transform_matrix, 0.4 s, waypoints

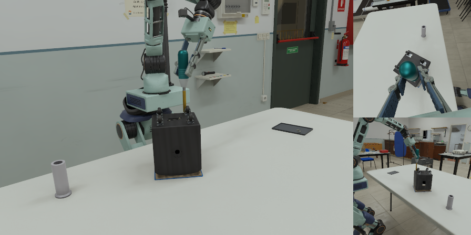R 543 -202 1085, 14 -55 -82, -97 -26 0, 35. Base. Camera 1351 -810 1216, -79 55 -28, 59 81 -5
matrix: 0.213 -0.966 0.144 0.543 -0.792 -0.258 -0.554 -0.202 0.572 0.004 -0.820 1.085; gripper: 0.035
base: 0.000 0.000 0.000

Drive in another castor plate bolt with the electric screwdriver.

matrix: 0.213 -0.966 0.145 0.543 -0.790 -0.258 -0.556 -0.202 0.575 0.004 -0.818 1.084; gripper: 0.025
